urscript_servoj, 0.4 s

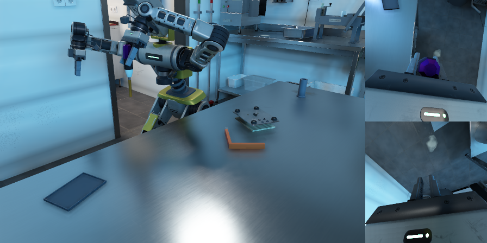R joints 106 52 -80 111 -82 106 -99, 417 -227 172, 16 -7 -99, 37 93 0, 16. L joints 131 48 -93 108 -79 87 -131, 451 173 284, 50 -11 -86, -21 -98 0, 32. Torso joints 236. Base. Camera 1201 1038 521, -72 -56 -40, -61 79 0
servoj([1.8481, 0.9160, -1.3980, 1.9341, -1.4389, 1.8499, -1.7310]) # right
rq_move(217) # right
servoj([2.2800, 0.8460, -1.6226, 1.8792, -1.3789, 1.5217, -2.2867]) # left
rq_move(180) # left
set_torso([0.236])
set_base([0.000, 0.000, 0.0000])

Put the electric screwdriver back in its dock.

servoj([1.8391, 0.8555, -1.3954, 1.8994, -1.4489, 1.8342, -1.7543]) # right
servoj([2.2965, 0.9029, -1.6197, 1.9139, -1.3827, 1.5559, -2.2640]) # left
rq_move(203) # left
set_base([0.000, 0.000, 0.1717])
